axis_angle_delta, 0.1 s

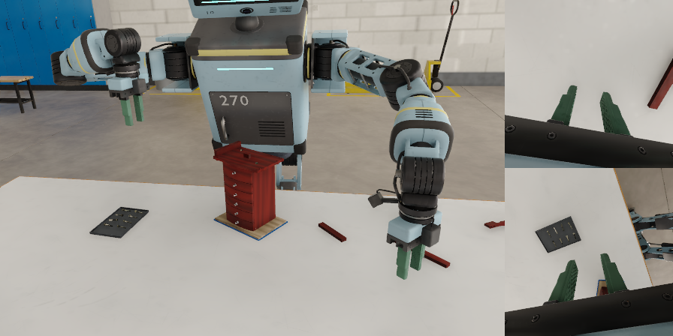R 348 -282 270, 0 0 -100, -97 24 0, 36. L 632 432 49, 0 0 -100, -74 67 0, 36. Base. Camera 1378 272 575, -90 -19 -38, -20 98 -4

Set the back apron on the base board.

left position: -0.1 0.1 0.0
base: 0.0 0.0 0.0
